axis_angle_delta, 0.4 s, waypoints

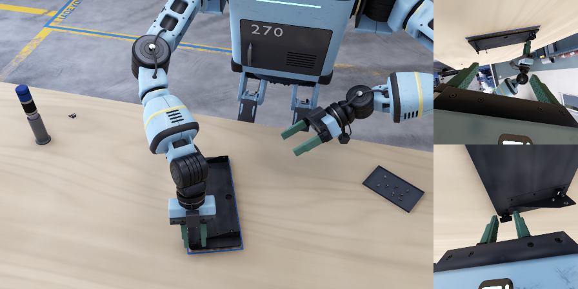R 670 -128 37, 33 12 -94, -31 95 1, 33. L 389 71 163, 49 -76 -43, 85 31 42, 110. Base. Camera 1185 43 959, -67 -15 -72, -23 97 1

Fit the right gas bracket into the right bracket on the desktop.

right position: 0.0 0.0 0.4; rotation: 0.68 0.13 0.72 0.6
left position: 0.0 0.0 0.0; rotation: 0.64 -0.46 0.62 0.3
base: 0.0 0.0 0.0
